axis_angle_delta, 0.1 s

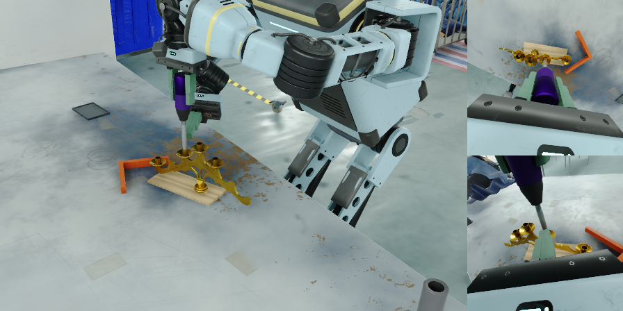R 485 23 896, 69 63 -34, 67 -74 0, 0. L 511 47 1003, 1 0 -100, 34 -94 0, 36. Base. Camera 1000 1012 1442, -48 -73 -48, -84 54 1

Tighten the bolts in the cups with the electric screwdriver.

right position: 0.0 0.0 0.0
left position: 0.0 0.0 -0.1; rotation: -0.46 0.85 0.24 0.2; gripper: 0.0
base: 0.0 0.0 0.0
